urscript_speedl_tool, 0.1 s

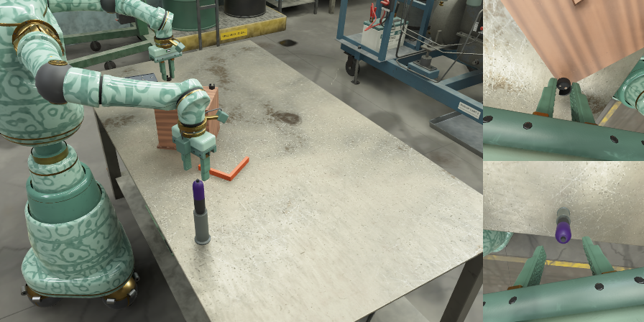R -122 696 904, 0 100 0, 74 0 -67, 56. L -281 728 1527, 0 100 0, -81 0 -59, 22. Base. Camera 1711, 0 59 80, 100 1 0

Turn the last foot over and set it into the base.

speedl(in_tool([0.000, 0.000, 0.000, 0.00, 0.00, 0.00]), a=5) # right
rq_move(124) # right
speedl(in_tool([0.000, 0.000, 0.020, 0.00, 0.00, 0.00]), a=5) # left
rq_move(255) # left
set_base([0.000, 0.000, 0.00])
